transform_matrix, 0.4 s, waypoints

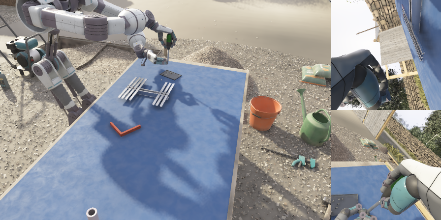R 741 192 287, 18 5 -98, 80 57 18, 15, tips 21 43 152, 33 74 154, 8 82 154. L 749 190 161, 95 25 -17, -29 92 -28, 0, tips 24 -49 133, 28 -65 135, 9 -55 84. Base. Camera 1220 -1434 968, -23 77 -59, 95 30 2
right matrix: -0.574 0.799 0.177 0.741 0.817 0.575 0.054 0.192 -0.059 0.175 -0.983 0.287; gripper: 0.015; thumb: 0.021 0.043 0.152; index: 0.033 0.074 0.154; middle: 0.008 0.082 0.154
left matrix: -0.087 -0.288 0.954 0.749 -0.318 0.915 0.248 0.190 -0.944 -0.282 -0.171 0.161; gripper: 0.000; thumb: 0.024 -0.049 0.133; index: 0.028 -0.065 0.135; middle: 0.009 -0.055 0.084
base: 0.000 0.000 0.000

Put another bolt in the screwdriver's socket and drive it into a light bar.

right matrix: -0.344 0.920 0.186 0.742 0.937 0.349 0.004 0.192 -0.062 0.176 -0.983 0.289; gripper: 0.000; thumb: 0.022 0.064 0.144; index: 0.032 0.065 0.151; middle: 0.008 0.068 0.149
left matrix: -0.086 -0.288 0.954 0.749 -0.318 0.915 0.248 0.190 -0.944 -0.282 -0.171 0.162; gripper: 0.001; thumb: 0.024 -0.052 0.132; index: 0.029 -0.062 0.133; middle: 0.009 -0.055 0.082
